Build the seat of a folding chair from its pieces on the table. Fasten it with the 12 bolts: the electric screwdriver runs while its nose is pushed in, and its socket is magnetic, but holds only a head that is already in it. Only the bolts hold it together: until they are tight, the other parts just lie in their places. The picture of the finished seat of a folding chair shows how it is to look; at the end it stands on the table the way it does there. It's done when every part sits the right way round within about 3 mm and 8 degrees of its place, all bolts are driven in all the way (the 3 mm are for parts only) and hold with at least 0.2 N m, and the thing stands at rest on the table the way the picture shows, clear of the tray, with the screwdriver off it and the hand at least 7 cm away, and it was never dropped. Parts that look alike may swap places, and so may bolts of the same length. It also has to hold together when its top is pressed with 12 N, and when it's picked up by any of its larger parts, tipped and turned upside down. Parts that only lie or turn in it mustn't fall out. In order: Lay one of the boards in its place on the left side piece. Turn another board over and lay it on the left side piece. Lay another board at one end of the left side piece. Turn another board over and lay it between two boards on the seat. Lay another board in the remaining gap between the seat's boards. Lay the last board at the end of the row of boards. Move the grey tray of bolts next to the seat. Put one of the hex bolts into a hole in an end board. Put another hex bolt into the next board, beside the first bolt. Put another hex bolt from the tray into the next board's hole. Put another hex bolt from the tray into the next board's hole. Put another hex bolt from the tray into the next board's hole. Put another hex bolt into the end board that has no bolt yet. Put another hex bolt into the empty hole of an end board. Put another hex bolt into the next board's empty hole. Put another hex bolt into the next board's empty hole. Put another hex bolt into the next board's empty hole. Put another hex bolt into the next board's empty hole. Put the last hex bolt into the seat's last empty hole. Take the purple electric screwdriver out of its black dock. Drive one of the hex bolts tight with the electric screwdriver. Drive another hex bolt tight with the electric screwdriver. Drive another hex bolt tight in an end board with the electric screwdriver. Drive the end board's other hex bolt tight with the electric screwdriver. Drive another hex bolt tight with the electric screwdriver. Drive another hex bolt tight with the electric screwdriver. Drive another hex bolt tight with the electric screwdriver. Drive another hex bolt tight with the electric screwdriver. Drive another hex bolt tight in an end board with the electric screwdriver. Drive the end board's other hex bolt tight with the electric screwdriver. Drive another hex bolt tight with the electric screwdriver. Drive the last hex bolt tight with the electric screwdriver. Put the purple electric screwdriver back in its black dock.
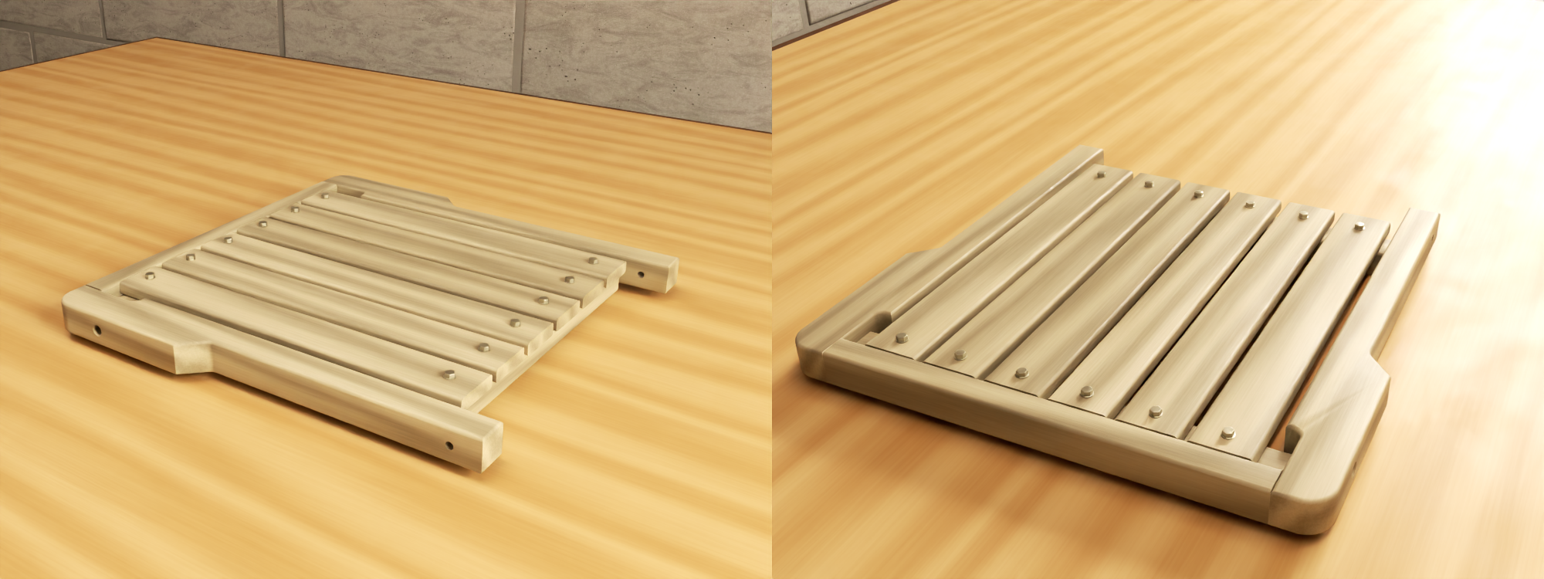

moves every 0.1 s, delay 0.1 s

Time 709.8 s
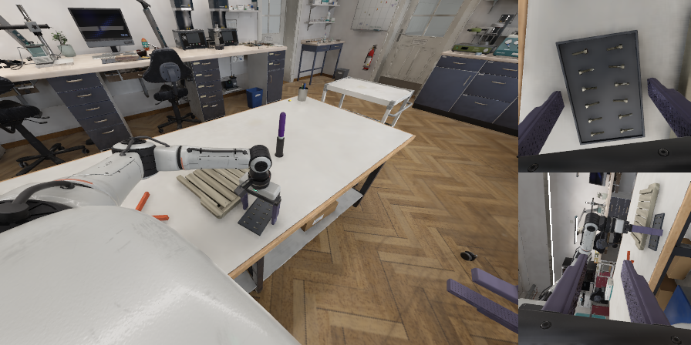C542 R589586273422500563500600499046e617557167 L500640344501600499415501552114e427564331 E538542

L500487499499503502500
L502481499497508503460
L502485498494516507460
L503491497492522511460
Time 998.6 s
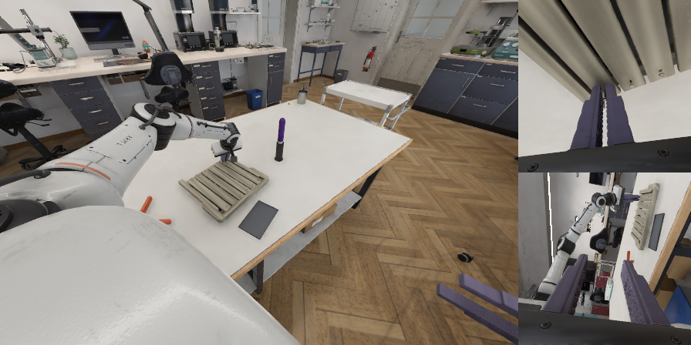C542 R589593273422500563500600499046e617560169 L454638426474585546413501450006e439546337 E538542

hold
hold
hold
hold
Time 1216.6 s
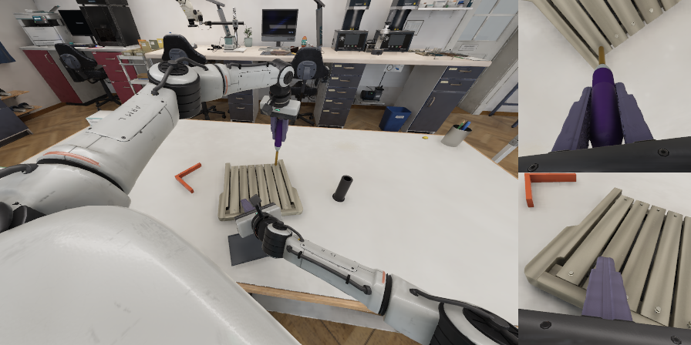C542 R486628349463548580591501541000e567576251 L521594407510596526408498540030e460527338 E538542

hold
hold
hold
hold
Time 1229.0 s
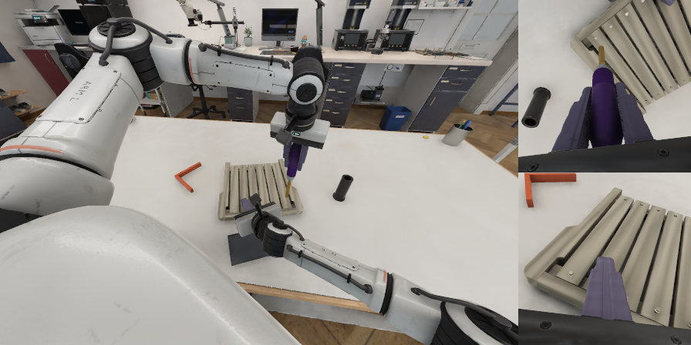C542 R486627349463548580591501541000e567575251 L527586352509596526408498540030e446513335 E538542

L501501496
L501501498
L500500500
hold
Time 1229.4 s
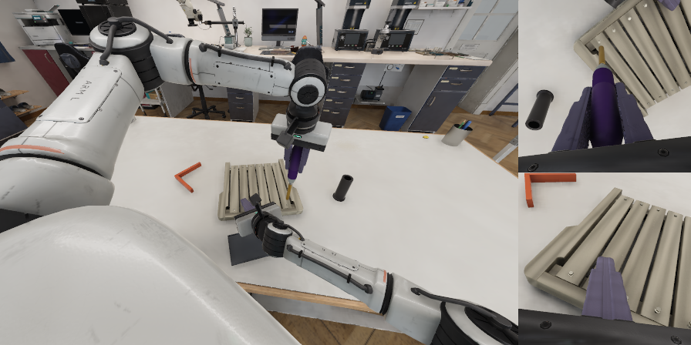C542 R486627349463548580591501541000e567575251 L527586350509596525408498540030e447513335 E538542

hold
hold
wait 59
L500503501
L500508502497500500500
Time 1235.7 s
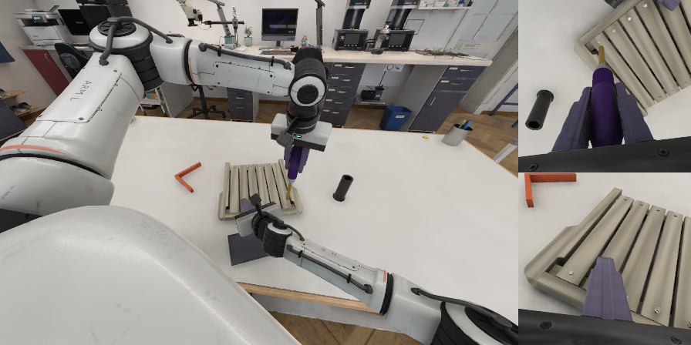C542 R486627349463548580591501541000e567575251 L527586350509596525408498540030e447513335 E538542

L499511502496500499500
L499509502497500499500
L500507501498500500500
L500505501
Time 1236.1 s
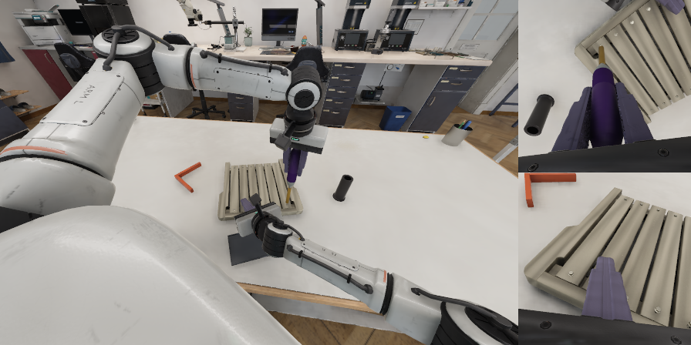C542 R486627349463548580591501541000e567575251 L527590350510597521408501540030e446516336 E538542

L500504501
L500503502
L500503502
L500503501
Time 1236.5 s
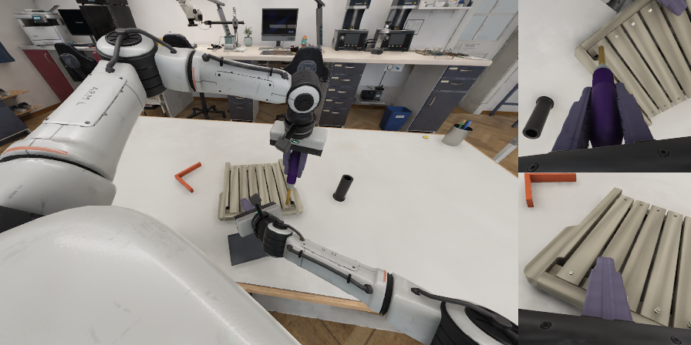C542 R486627349463548580591501541000e567575251 L527592350510597521408501540030e446516336 E538542

L499503501
L499503501
L500505501
L500504501
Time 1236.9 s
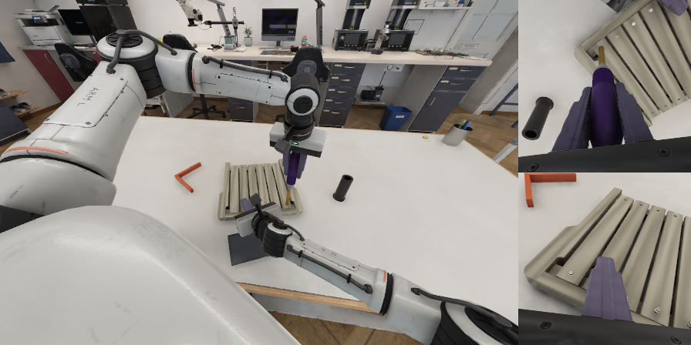C542 R486627349463548580591501541000e567575251 L527593350510597521408501540030e446517336 E538542

L500506501
L500507501
L499507501
L499507501
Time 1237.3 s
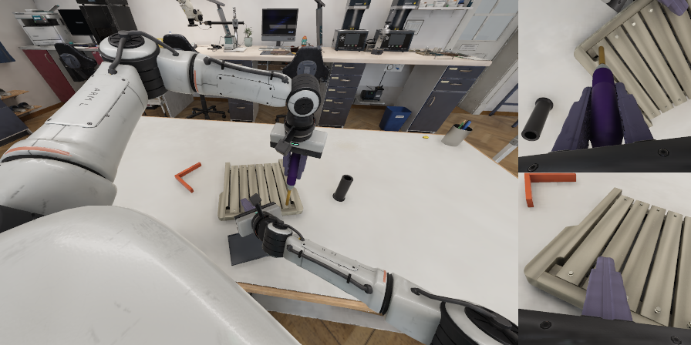C542 R486627349463548580591501541000e567575251 L527593350510597521408501540030e447517336 E538542

L499508501
hold
hold
hold
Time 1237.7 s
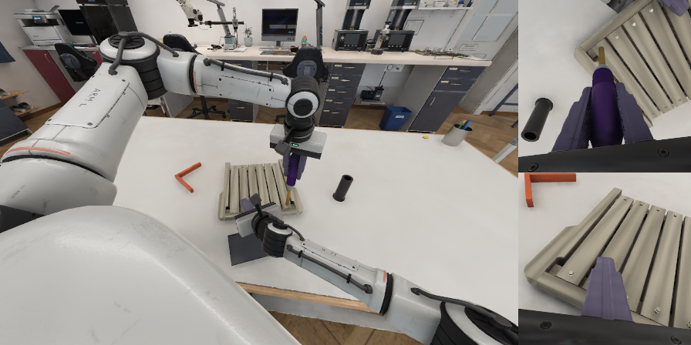C542 R486627349463548580591501541000e567575252 L527594350510597521408501540030e447517337 E538542

hold
hold
hold
L500507501
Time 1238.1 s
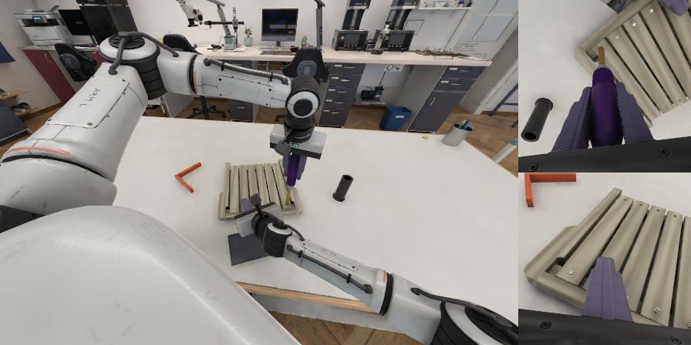C542 R486627349463548580591501541000e567575252 L527594350510597521408501540030e447517337 E538542

hold
hold
hold
hold
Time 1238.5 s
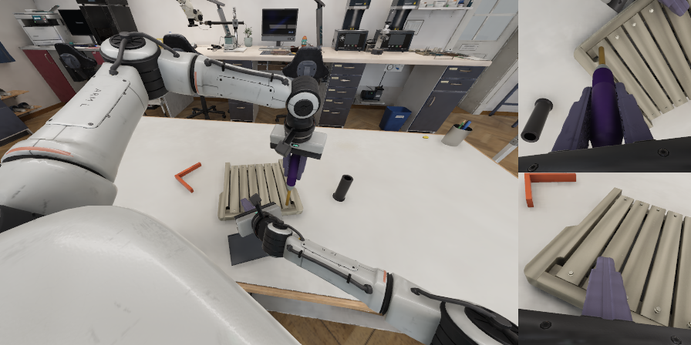C542 R486627349464548580591501541000e567575252 L527594350510597521408500540030e447518337 E538542

L499507501
hold
hold
hold
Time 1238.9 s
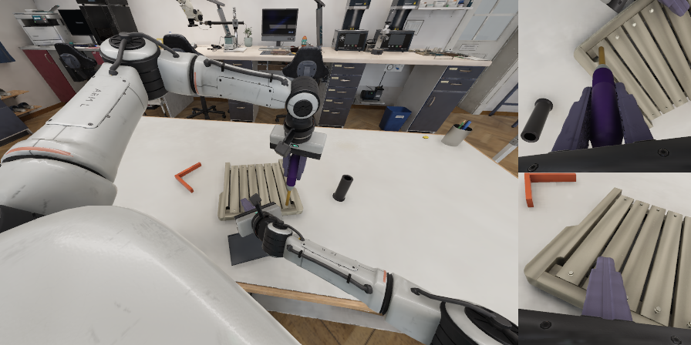C542 R486627349464548580591501541000e567575252 L527594350510597521408501540030e447518337 E538542

hold
L500507501
hold
hold
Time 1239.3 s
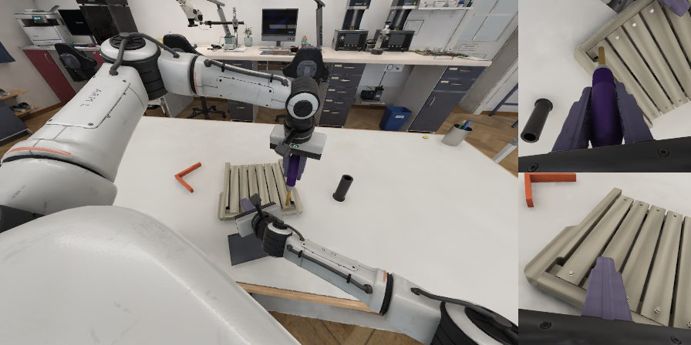C542 R486627349464548580591501541000e567575252 L527594350510597521408501540030e447518337 E538542

R504516499
hold
hold
L500507501
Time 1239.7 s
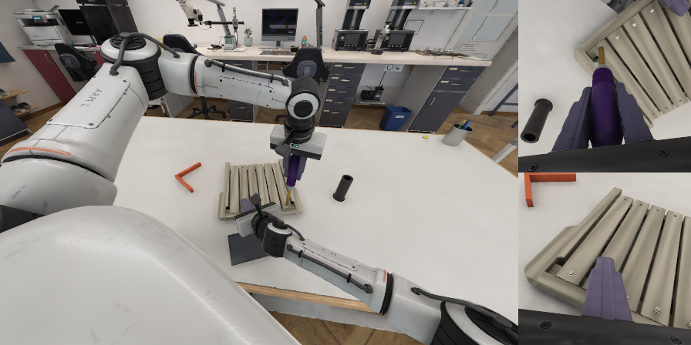C542 R486627349464548580591501541000e567575252 L527595350510597521408501540030e447518337 E538542

hold
hold
hold
L499507501
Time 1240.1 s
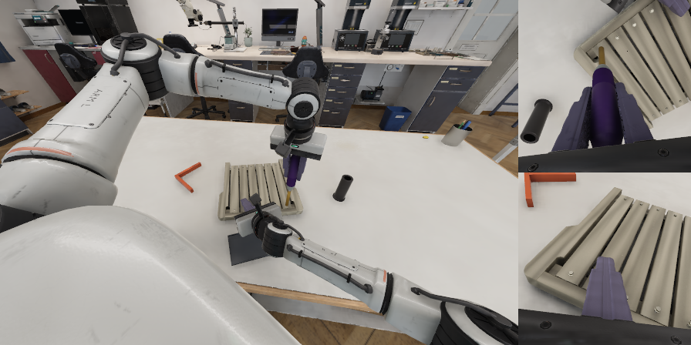C542 R486627349464548580591501541000e567575252 L527595350510597521408500540030e447518337 E538542

hold
hold
L500507501
hold
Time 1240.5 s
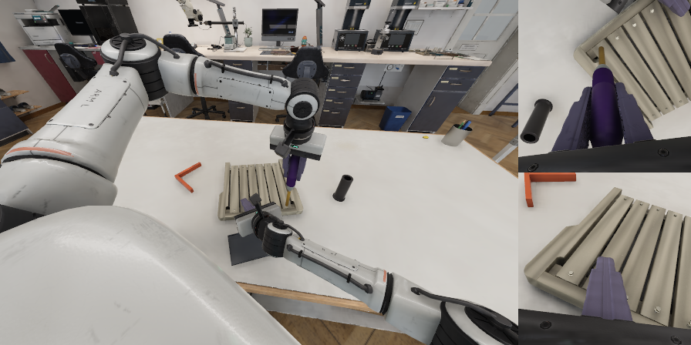C542 R486627349464548580591501541000e567575252 L527595350510597521408501540030e447518337 E538542

hold
Le499499500
hold
L500507501
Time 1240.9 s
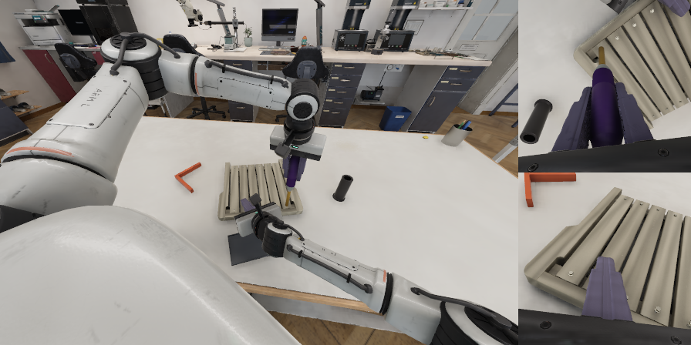C542 R486627349464549580591501541000e567575252 L527595350510597521408501540030e447518337 E538542

hold
hold
hold
hold
